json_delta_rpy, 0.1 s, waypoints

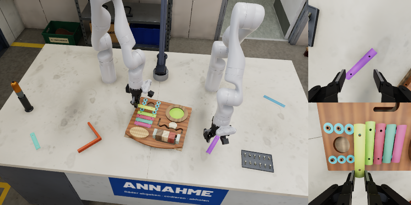R 307 -107 72, 0 -2 -100, 98 -17 0, 21. L 487 319 57, 0 0 -100, 27 -96 0, 64. Camera 1191 88 1103, -65 -7 -75, -11 99 0

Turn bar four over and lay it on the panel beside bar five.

{"right": {"position": {"x": -0.8, "y": 0.3, "z": -3.5}, "rotation": {"roll": 0.0, "pitch": -0.1, "yaw": 0.1}, "grip": 0.21}, "left": {"position": {"x": 0.0, "y": 0.1, "z": 0.0}}}
